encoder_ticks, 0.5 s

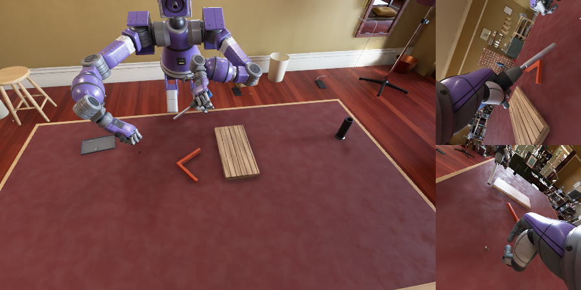R joints 113 41 -78 52 115 -77 -72, 632 -245 92, 0 -1 -100, 20 98 -1, 2, tips 18 34 106, 19 59 108, 6 43 74, -10 40 66. L joints 92 36 -70 136 6 -107 45, 509 102 148, 44 38 -81, -89 32 -33, 0, tips 19 -68 115, 21 -75 125, 5 -42 121, -13 -61 121. Torso joints 326. Base. Camera 1339 11 789, -67 12 -73, 15 99 2
3338,2509,1163,2639,3357,1173,1226,2,18,34,106,19,59,108,6,43,74,-10,40,66,3090,2453,1254,3594,2113,833,2565,0,19,-68,115,21,-75,125,5,-42,121,-13,-61,121,326,0,0,2048

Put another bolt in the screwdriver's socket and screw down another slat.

3259,2489,1181,2594,3345,1220,1165,2,18,35,106,19,59,108,6,43,75,-10,41,66,3084,2455,1252,3593,2107,839,2568,0,22,-94,94,21,-64,123,5,-36,117,-13,-61,121,326,0,0,2048
